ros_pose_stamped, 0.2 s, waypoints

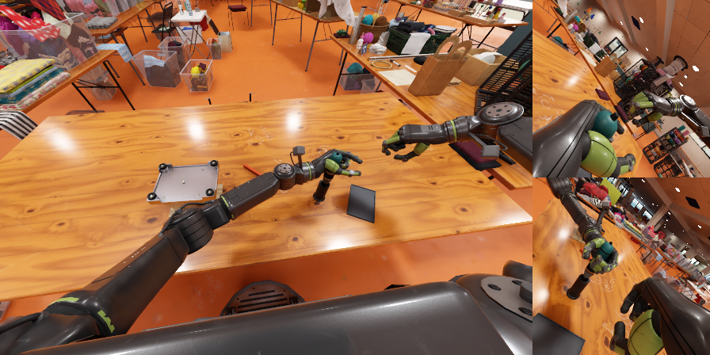R 443 -460 202, 12 23 -96, 48 84 26, 5, tips 17 33 106, 18 62 108, 6 44 74, -10 40 66, -21 39 60. L 413 -334 208, -50 -87 1, -87 50 -2, 20, tips 15 -23 124, 15 -71 125, 6 -44 74, -9 -37 71, -22 -33 68. Base. Head -8 52. Camera 97 -15 611, 61 -8 -79, -14 -99 0
right_pose: {position: {x: 0.4433, y: -0.4600, z: 0.2023}, orientation: {x: 0.256, y: 0.958, z: 0.129, w: 0.030}}
right_gripper: {position: 0.0050}
right_thumb: {thumb_x: 0.0174, thumb_y: 0.0327, thumb_z: 0.1061}
right_index: {index_x: 0.0180, index_y: 0.0617, index_z: 0.1078}
right_middle: {middle_x: 0.0061, middle_y: 0.0436, middle_z: 0.0742}
right_ring: {ring_x: -0.0100, ring_y: 0.0401, ring_z: 0.0659}
right_little: {little_x: -0.0212, little_y: 0.0391, little_z: 0.0596}
left_pose: {position: {x: 0.4134, y: -0.3336, z: 0.2076}, orientation: {x: 0.345, y: -0.614, z: 0.361, w: 0.611}}
left_gripper: {position: 0.0198}
left_thumb: {thumb_x: 0.0148, thumb_y: -0.0227, thumb_z: 0.1244}
left_index: {index_x: 0.0148, index_y: -0.0714, index_z: 0.1252}
left_middle: {middle_x: 0.0059, middle_y: -0.0436, middle_z: 0.0744}
left_ring: {ring_x: -0.0094, ring_y: -0.0368, ring_z: 0.0711}
left_little: {little_x: -0.0215, little_y: -0.0333, little_z: 0.0681}
base: {forward: 0.0000, left: 0.0000, turn_left: 0.000}
head: {pan: -0.136, tilt: 0.904}

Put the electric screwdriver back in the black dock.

right_pose: {position: {x: 0.4433, y: -0.4600, z: 0.2025}, orientation: {x: 0.256, y: 0.958, z: 0.129, w: 0.030}}
right_gripper: {position: 0.0051}
right_index: {index_x: 0.0182, index_y: 0.0618, index_z: 0.1078}
right_middle: {middle_x: 0.0060, middle_y: 0.0438, middle_z: 0.0745}
right_ring: {ring_x: -0.0101, ring_y: 0.0400, ring_z: 0.0659}
right_little: {little_x: -0.0212, little_y: 0.0393, little_z: 0.0595}
left_pose: {position: {x: 0.4147, y: -0.3338, z: 0.2020}, orientation: {x: 0.347, y: -0.616, z: 0.360, w: 0.609}}
left_gripper: {position: 0.0197}
left_thumb: {thumb_x: 0.0157, thumb_y: -0.0234, thumb_z: 0.1236}
left_index: {index_x: 0.0147, index_y: -0.0714, index_z: 0.1252}
left_middle: {middle_x: 0.0057, middle_y: -0.0437, middle_z: 0.0733}
left_ring: {ring_x: -0.0100, ring_y: -0.0422, ring_z: 0.0601}
left_little: {little_x: -0.0225, little_y: -0.0414, little_z: 0.0521}
base: {forward: 0.0000, left: 0.0001, turn_left: 0.000}
